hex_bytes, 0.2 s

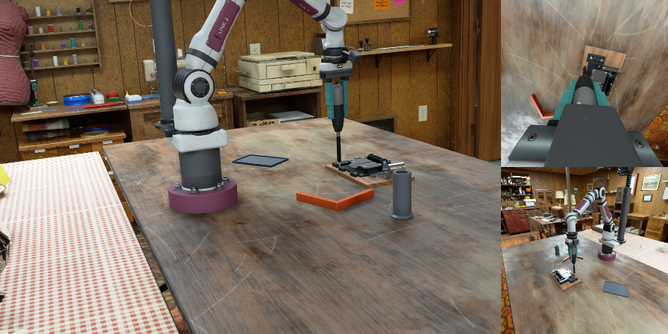R 217 281 1618, 0 100 -1, 91 0 42, 32. Camera 450, -2 25 97, 100 7 0

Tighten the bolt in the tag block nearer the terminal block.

7F7803814800800800FEE
